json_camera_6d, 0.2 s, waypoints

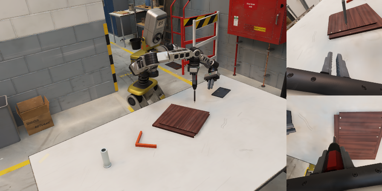R 352 -97 1632, 11 87 49, -33 49 -80, 32. L 504 -62 1799, -26 87 -42, -62 18 76, 12. Base. Camera 982, -11 -87 -49
{"right": {"position": [0.352, -0.097, 1.632], "rotation": [0.936, 0.077, -0.343, -0.335, 0.495, -0.802], "gripper": 0.032}, "left": {"position": [0.504, -0.062, 1.799], "rotation": [-0.740, -0.461, -0.491, -0.620, 0.181, 0.764], "gripper": 0.012}, "base": [0.000, 0.000, 0.000]}

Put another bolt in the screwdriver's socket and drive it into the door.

{"right": {"position": [0.331, -0.072, 1.629], "rotation": [0.937, 0.080, -0.341, -0.334, 0.493, -0.803], "gripper": 0.000}, "left": {"position": [0.522, -0.065, 1.817], "rotation": [-0.895, -0.288, -0.340, -0.397, 0.167, 0.903], "gripper": 0.012}, "base": [0.000, 0.000, 0.000]}
